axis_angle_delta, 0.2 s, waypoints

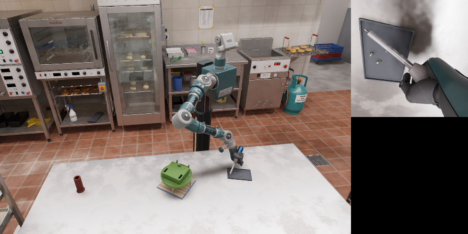R 471 -147 50, 87 36 -33, -37 5 -93, 0, tips 35 63 103, 20 36 70, 5 34 69, -9 31 65, -22 29 63. Base. Camera 1152 -1186 1069, -70 51 -50, 60 80 -2

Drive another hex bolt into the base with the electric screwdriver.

position: -0.1 0.3 0.5; rotation: 0.72 0.69 0.01 0.1; thumb: -0.1 0.2 -0.1; index: 0.1 0.9 -1.5; middle: -0.1 1.2 -1.0; ring: -0.2 1.4 -1.1; little: 0.1 1.0 -1.6
base: 0.0 0.0 0.0
